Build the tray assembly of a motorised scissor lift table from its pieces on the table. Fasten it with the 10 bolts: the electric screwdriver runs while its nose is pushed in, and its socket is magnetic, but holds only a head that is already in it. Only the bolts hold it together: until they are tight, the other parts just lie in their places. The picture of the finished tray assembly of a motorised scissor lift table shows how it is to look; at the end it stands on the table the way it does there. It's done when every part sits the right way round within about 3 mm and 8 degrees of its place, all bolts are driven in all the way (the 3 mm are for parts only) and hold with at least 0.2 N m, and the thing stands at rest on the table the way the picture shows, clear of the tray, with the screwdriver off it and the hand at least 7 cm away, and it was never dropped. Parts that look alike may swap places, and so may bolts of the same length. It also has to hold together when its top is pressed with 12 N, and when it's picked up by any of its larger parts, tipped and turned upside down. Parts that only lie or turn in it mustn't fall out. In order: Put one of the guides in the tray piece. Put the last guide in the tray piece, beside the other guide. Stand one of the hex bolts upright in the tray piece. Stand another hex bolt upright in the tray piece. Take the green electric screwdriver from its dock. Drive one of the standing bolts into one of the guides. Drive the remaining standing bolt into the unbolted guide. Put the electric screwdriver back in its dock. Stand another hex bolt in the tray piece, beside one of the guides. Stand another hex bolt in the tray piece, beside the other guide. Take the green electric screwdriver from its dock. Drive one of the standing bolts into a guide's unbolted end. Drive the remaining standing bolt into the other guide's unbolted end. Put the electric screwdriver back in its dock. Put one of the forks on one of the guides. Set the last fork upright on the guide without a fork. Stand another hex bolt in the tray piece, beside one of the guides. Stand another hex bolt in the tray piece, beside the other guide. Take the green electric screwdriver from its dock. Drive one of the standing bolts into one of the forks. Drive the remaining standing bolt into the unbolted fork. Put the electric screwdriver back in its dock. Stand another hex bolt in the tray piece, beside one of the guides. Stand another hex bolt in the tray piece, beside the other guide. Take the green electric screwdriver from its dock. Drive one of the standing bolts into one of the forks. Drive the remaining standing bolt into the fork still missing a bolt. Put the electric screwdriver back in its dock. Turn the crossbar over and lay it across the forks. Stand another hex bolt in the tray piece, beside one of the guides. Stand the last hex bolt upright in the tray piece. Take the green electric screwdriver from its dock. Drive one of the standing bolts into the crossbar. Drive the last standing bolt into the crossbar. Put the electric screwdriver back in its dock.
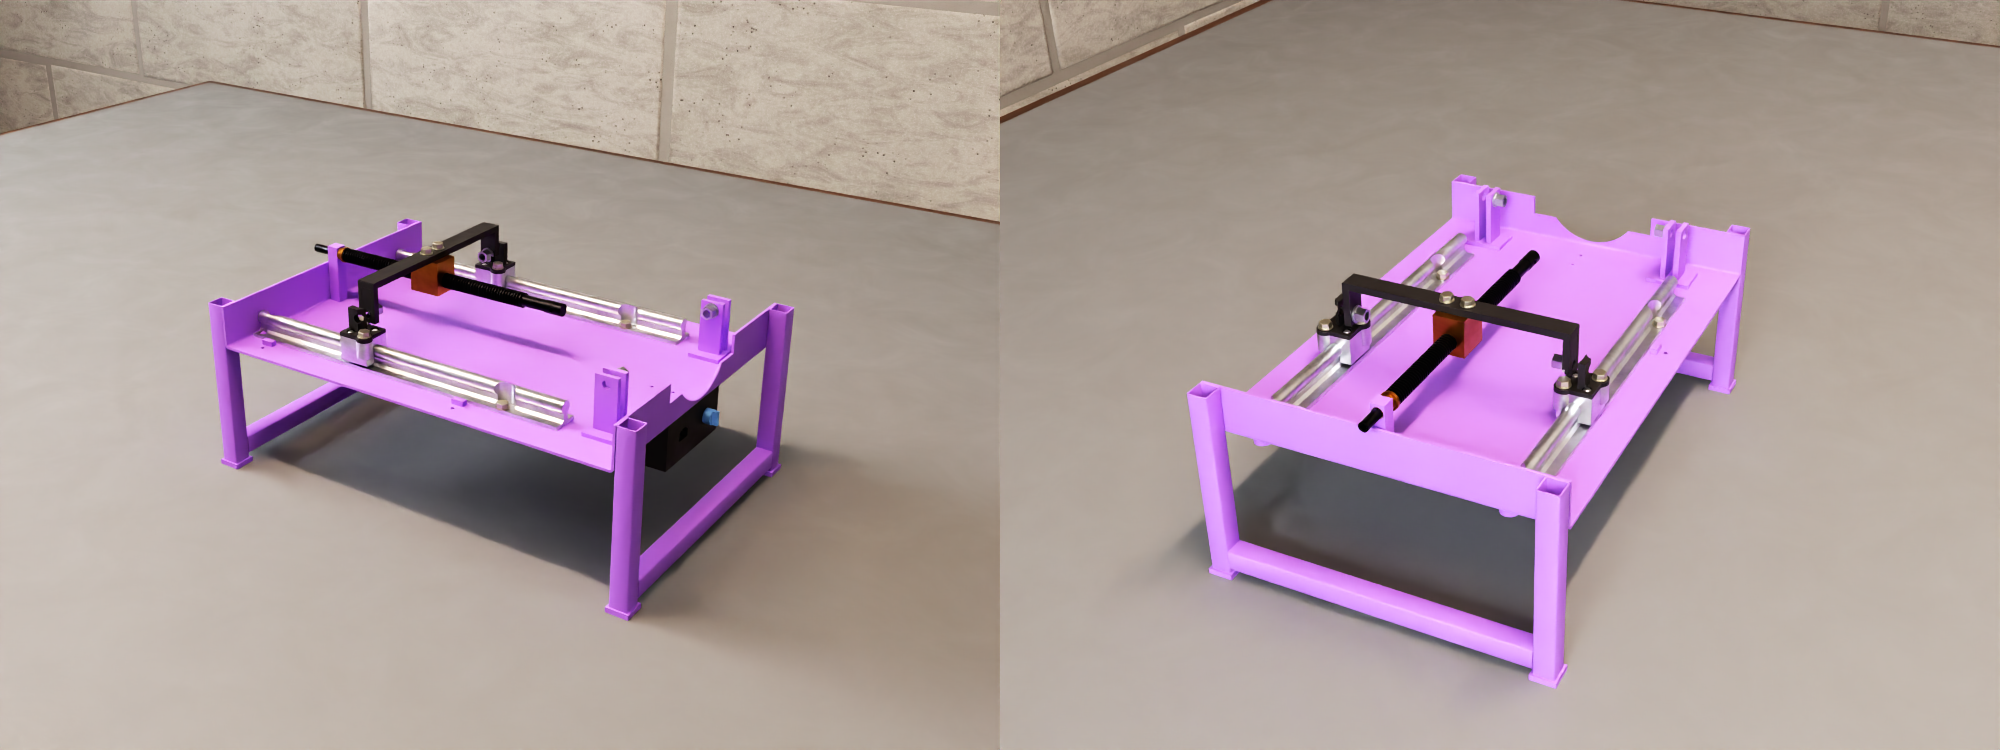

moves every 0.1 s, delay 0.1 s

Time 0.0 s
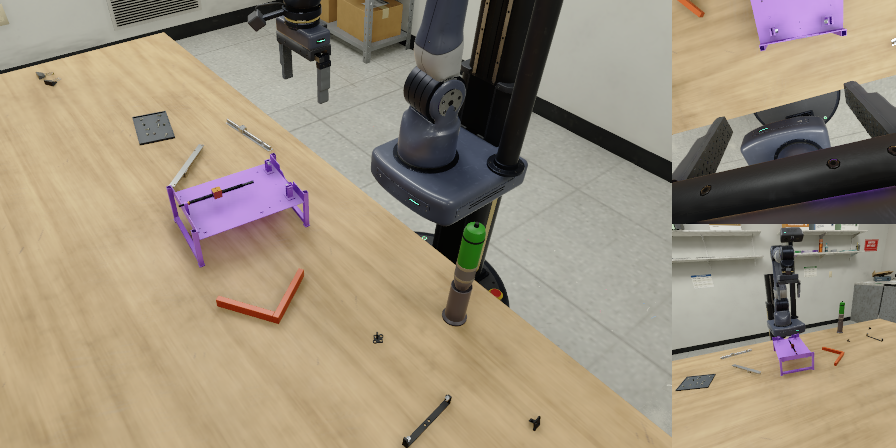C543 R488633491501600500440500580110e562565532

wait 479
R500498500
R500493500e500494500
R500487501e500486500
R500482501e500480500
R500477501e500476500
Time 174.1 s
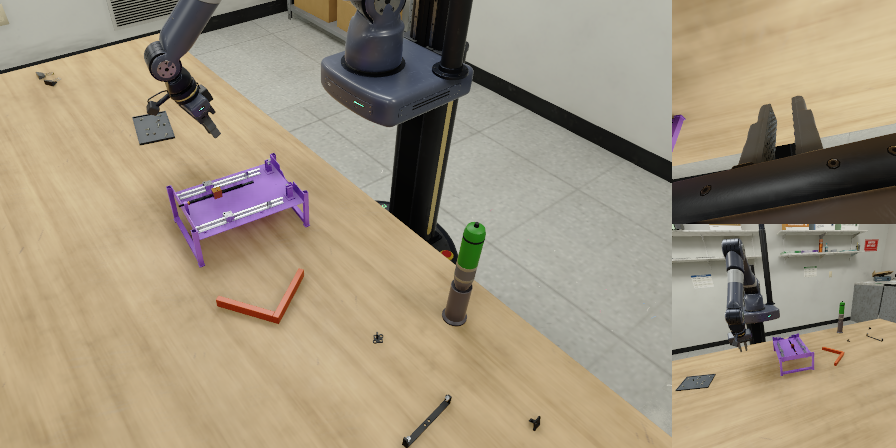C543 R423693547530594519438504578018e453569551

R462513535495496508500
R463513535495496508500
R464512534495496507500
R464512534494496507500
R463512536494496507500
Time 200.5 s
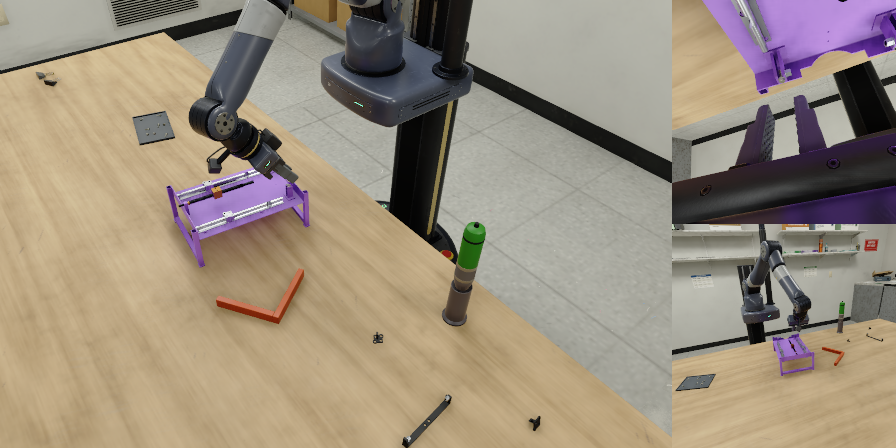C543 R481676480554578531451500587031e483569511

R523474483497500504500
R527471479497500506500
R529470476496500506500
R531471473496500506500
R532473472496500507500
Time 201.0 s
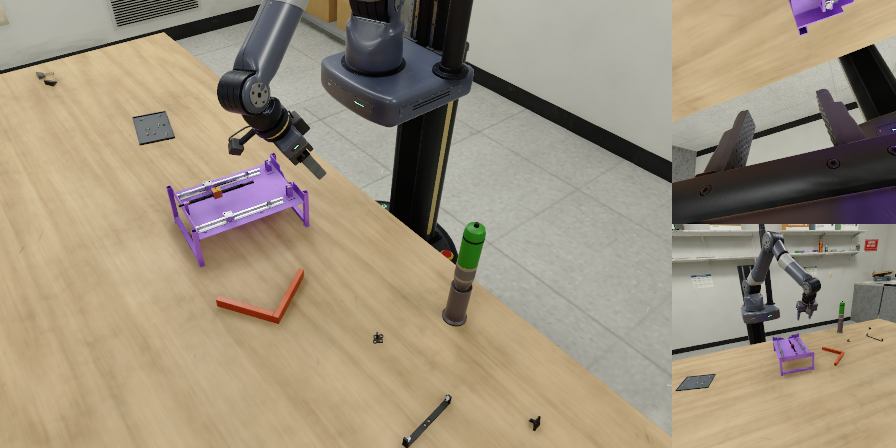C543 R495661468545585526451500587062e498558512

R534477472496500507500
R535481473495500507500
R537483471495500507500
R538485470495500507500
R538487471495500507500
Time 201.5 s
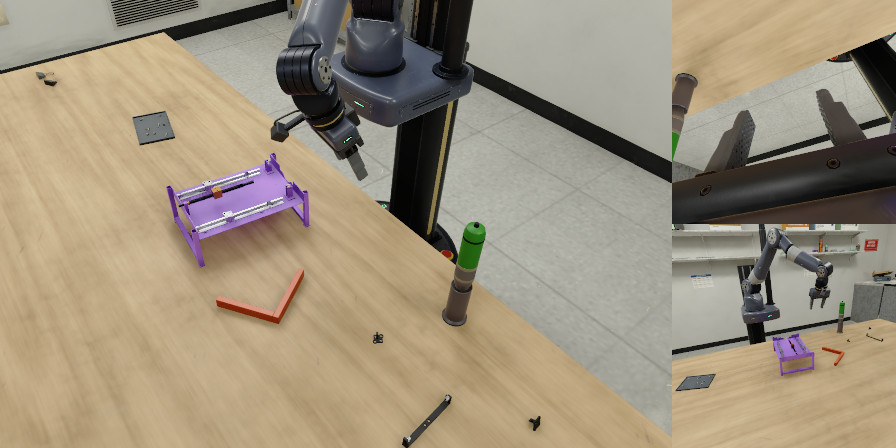C543 R515651451532593519451499587062e513553510

R537486472495500508500
R537487472495500508500
R538489471495500507500
R539492469495500507500
R539495469495500508500
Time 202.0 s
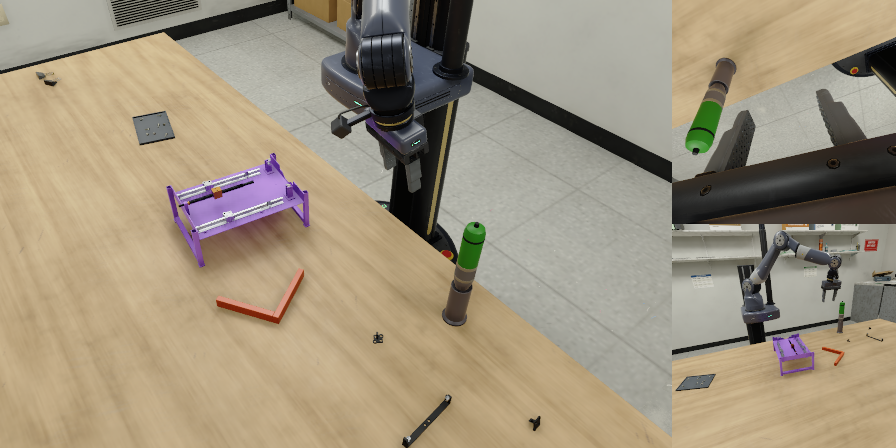C543 R536645433518598511451499587062e527556506

R538501470495500508500
R538506471495500507500
R535509473495500507500
R532510474495500507500
R525509479496500505500
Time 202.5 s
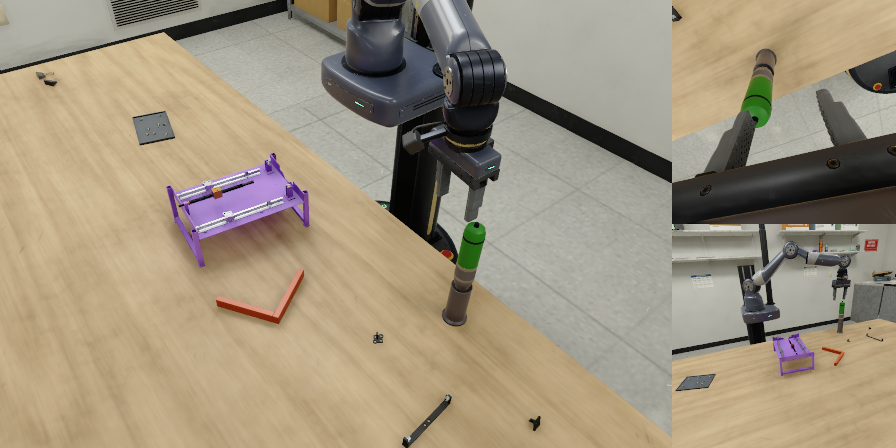C543 R556649417503600503451499587062e541570497

R516506488497500503500
R507502495
hold
hold
hold
hold
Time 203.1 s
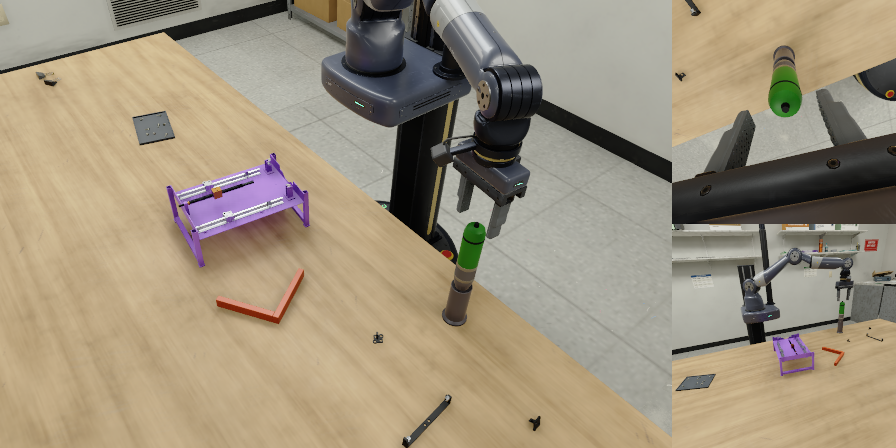C543 R560650413500600500451500587062e544575495

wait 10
R500501501
R500505501
R501513501
R501521501
R500528502
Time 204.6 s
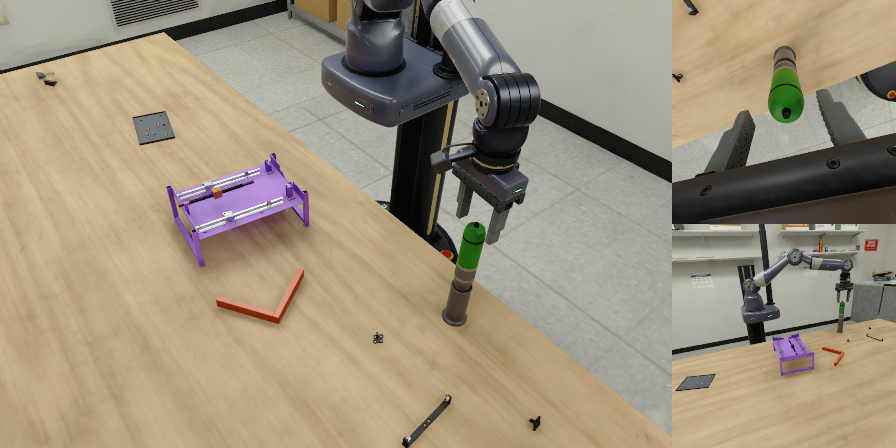C543 R560656413500600500451500587062e544577494

R500531502
R500528502
R500523502
R500515501
R500507501
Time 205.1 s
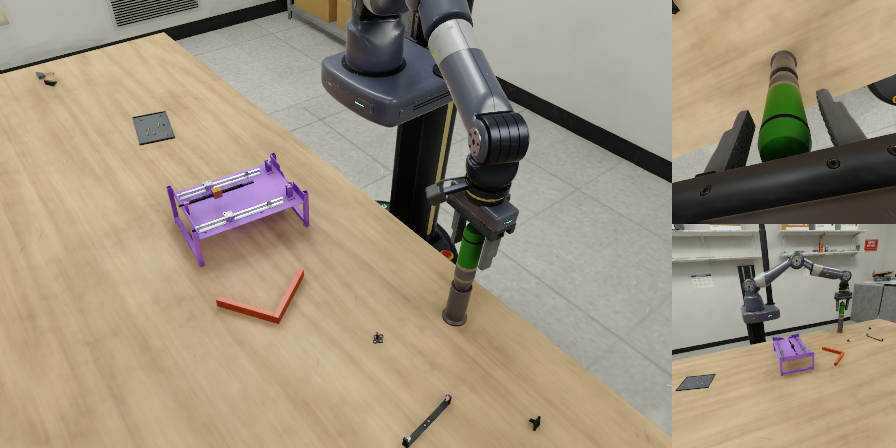C543 R561670413500600500451500587062e545582492

R500502501
R500500501
hold
R500499501500500500460
R500499501500500500460
R500499501500500500460
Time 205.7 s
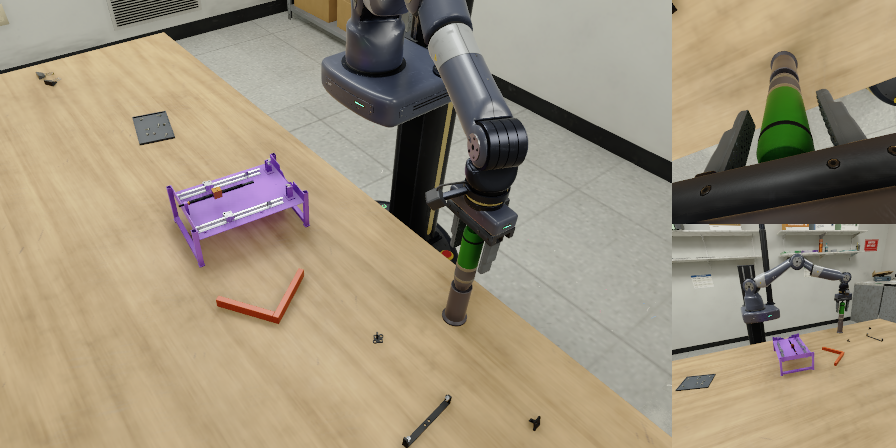C543 R561671413500600500451500587056e545583491

R499499501500500500460
R499499501500500500460
R500499501500500500490
R500499501499500500490
R500499501499500500490
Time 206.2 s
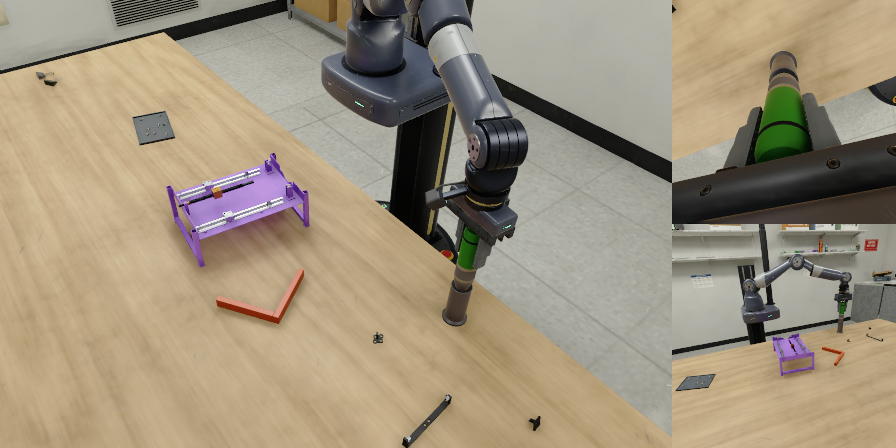C543 R561671413500600501451499587037e545583491

hold
hold
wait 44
R500497500
R500495500
R500486500
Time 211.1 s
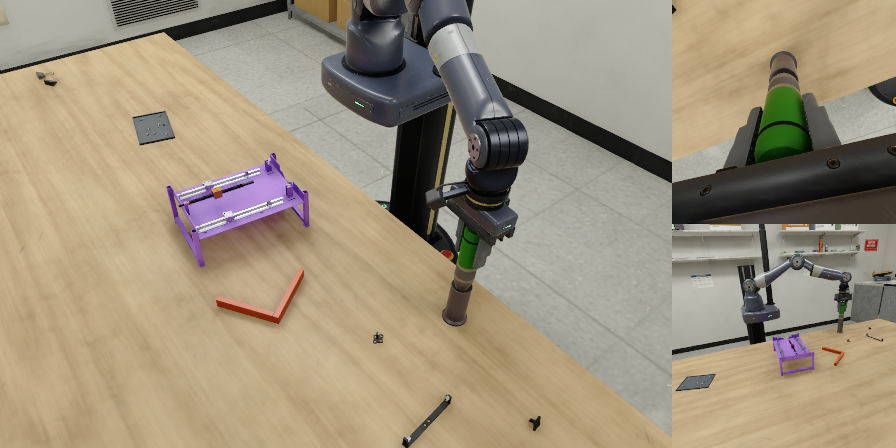C543 R561671413500600501451499587037e545583491

R500473500
R500462501
R499457501
R499456502
R498459503
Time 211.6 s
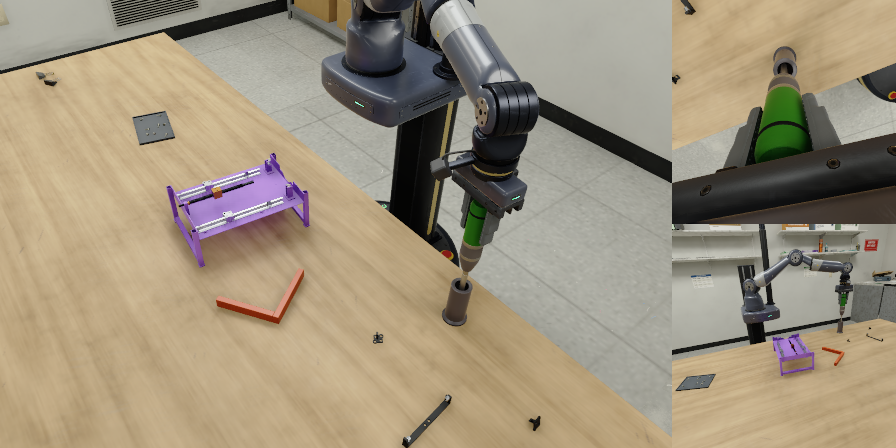C543 R560652413500600500451500587037e544575495

R494468507
R486482513
R478492521
R472495528
R467496533
